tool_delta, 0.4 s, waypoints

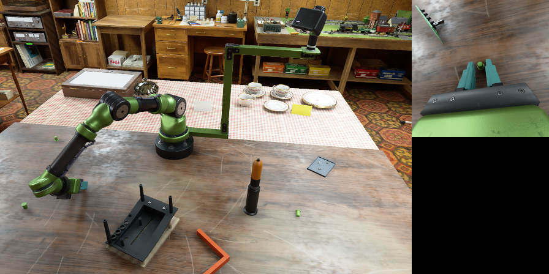R -445 736 788, 8 67 74, 99 0 -10, 26. Camera 1515, 1 55 84, 100 -2 0

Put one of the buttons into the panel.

R500500500500500500493
